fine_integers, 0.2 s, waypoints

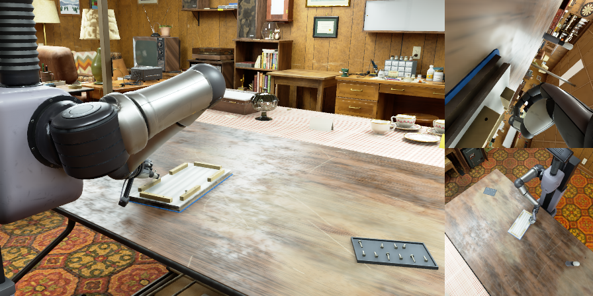R 463 123 40, 87 -21 -44, 25 97 4, 0, tips 15 33 90, 16 44 92, 6 36 59, -8 34 53. Base. Camera -301 -706 438, 76 59 -27, 62 -79 1
46308,12312,3975,2826,20134,-1154,0,1495,3323,9025,1584,4434,9156,574,3640,5947,-807,3381,5267,0,0,0

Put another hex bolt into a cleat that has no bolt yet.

45296,12789,5475,3837,22898,-1780,0,1511,3403,8922,1623,4354,9182,564,3633,6076,-810,3378,5347,2,15,1
